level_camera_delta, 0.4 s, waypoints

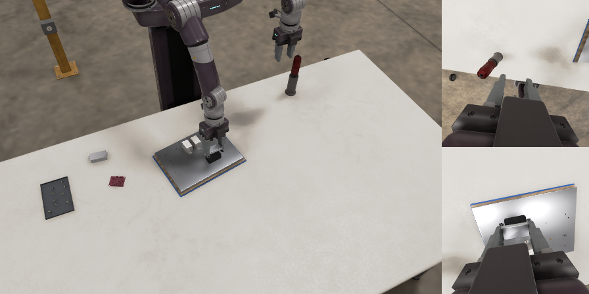R -8 1117 851, 0 98 -20, -83 -11 -55, 54. L 254 945 1167, 0 100 1, -91 1 -41, 42. Base. Camera 1193, 1 79 61, 100 -2 0

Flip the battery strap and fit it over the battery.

R500506500498499499490 L500500500
